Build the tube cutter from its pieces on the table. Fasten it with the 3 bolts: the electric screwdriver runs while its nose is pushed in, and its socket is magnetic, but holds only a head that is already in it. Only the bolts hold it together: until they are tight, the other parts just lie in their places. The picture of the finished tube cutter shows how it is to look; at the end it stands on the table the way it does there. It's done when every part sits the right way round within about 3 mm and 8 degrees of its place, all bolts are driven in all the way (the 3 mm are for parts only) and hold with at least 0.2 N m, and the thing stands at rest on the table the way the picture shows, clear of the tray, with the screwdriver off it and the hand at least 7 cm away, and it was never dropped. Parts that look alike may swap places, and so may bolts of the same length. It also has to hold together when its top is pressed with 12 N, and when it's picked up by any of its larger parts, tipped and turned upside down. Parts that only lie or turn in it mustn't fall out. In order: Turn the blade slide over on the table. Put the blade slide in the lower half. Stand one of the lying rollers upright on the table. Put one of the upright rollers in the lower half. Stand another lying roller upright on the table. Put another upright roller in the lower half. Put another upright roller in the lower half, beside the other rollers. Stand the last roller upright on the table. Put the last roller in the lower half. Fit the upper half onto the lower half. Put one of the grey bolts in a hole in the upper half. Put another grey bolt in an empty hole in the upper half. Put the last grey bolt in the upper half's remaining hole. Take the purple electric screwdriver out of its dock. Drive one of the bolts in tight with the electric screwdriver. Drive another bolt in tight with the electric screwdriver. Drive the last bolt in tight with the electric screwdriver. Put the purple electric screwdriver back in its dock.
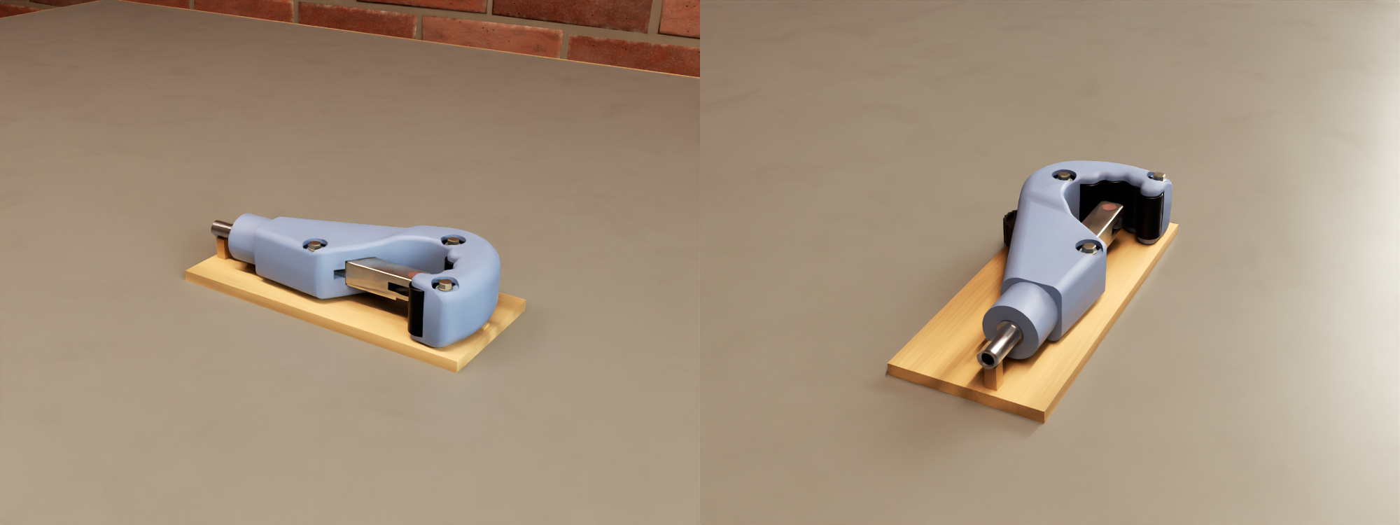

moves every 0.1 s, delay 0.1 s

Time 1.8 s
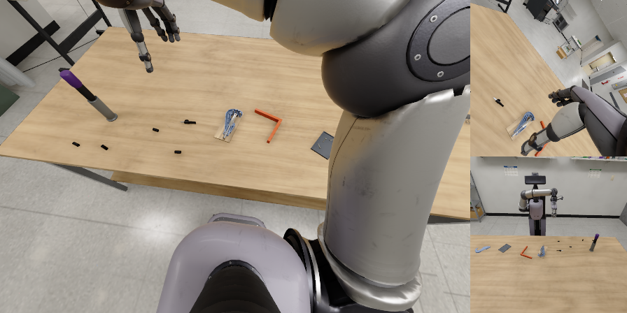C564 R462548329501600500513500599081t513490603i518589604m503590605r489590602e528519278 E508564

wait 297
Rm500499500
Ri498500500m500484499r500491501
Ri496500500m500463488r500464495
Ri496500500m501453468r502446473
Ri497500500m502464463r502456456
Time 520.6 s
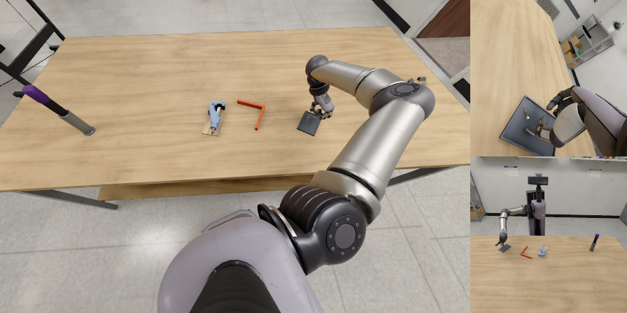C565 R585634360496600503572505431006t515526590i515553592m506537563r492534555e580561306 E476564

hold
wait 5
R499500499
hold
hold
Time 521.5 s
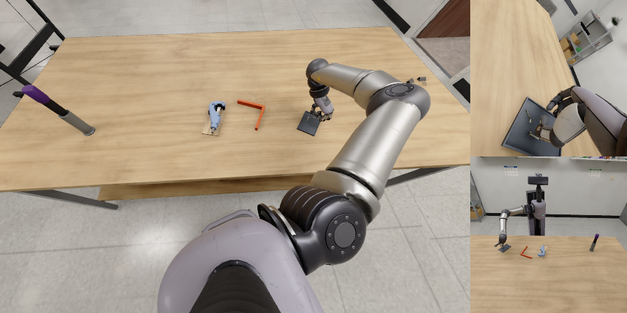C565 R585635360496600503571505430006t515526590i515553592m506537563r492534555e579562306 E476564

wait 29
Rt500501500i500499500
R499500501t500502500
R499501502t500506498i501495498m500500498r500500499
R499503504t501509496i502491496m500500497r500500497
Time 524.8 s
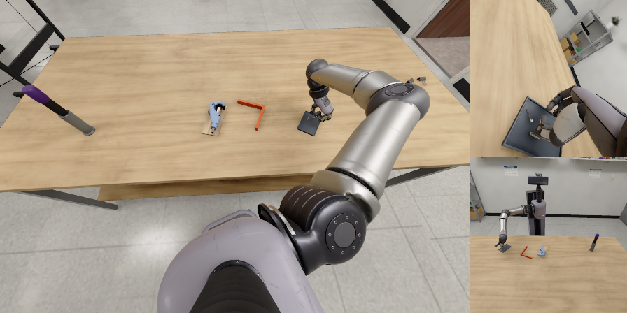C565 R585635361496600503571505430001t515529589i515550591m506537562r492534554e579562307 E476564

R500504504t501510495i502491495
R500504505500499500500t501506498i501494498m500500497
R499503505t499494504i499506504m500500502r500500503
R499504505t499494503
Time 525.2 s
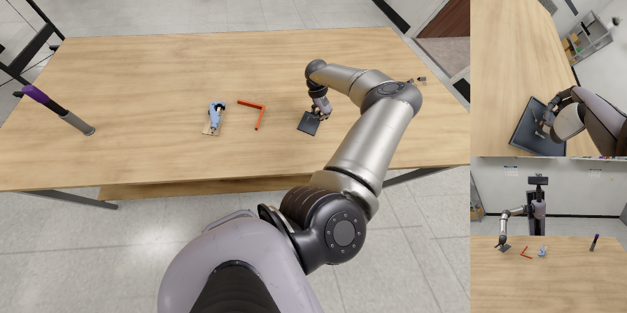C565 R585637363496600503572505431000t515534588i517545589m506537559r492534553e577562309 E476564

R499504504
R499505503
R498504503i499500500
R499505502
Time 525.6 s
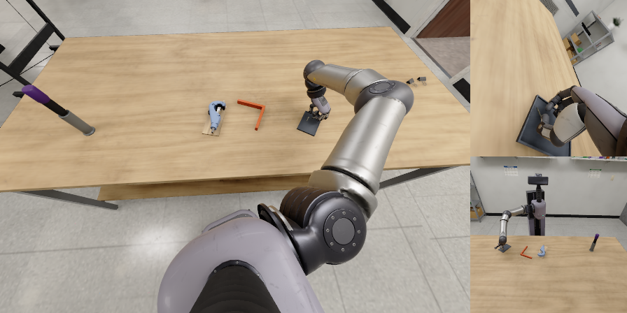C565 R585639364496600503572505431002t514529590i516550592m506537562r492534556e575563310 E476564

R500505502
R500504500
R499503500
R499502499
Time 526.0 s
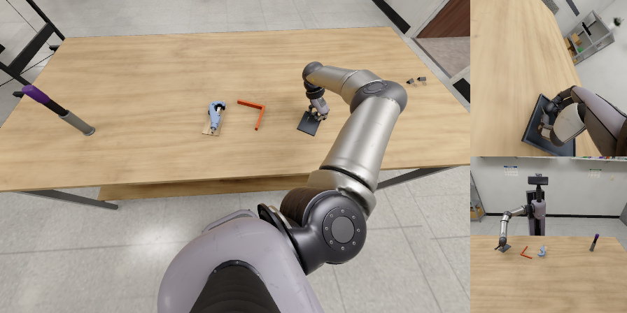C565 R585641365496600503572505431003t514528590i515550592m506537562r492534556e574564311 E476564

hold
R500501499
R500501499
R500502499
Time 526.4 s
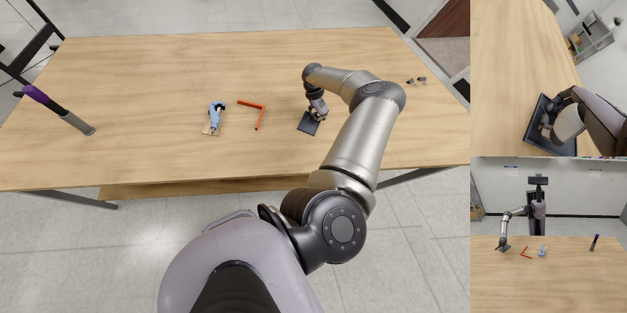C565 R585641365496600503572505431003t514528590i515550592m506537562r492534556e573565311 E476564

hold
R499502499i500501500
R499499500
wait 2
Ri500501501
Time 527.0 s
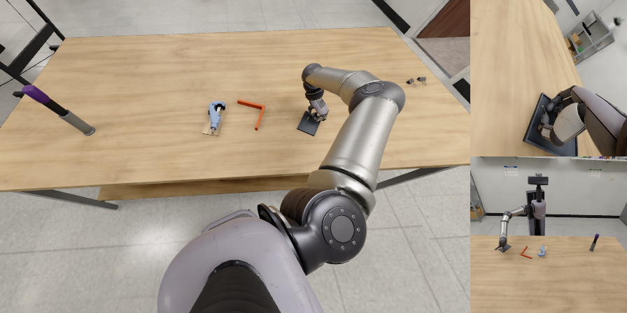C565 R585641365496600503572505431003t514528590i515551591m506537562r492534556e573565311 E476564

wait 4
R499501499i499500501
hold
R499500499
Ri500499500
R500500499t500503499i500497499m500500499r500500499
R501500498t501505498i501495497m500500497r500500497
Rt501506497i501494497
Rt501505498m500500497
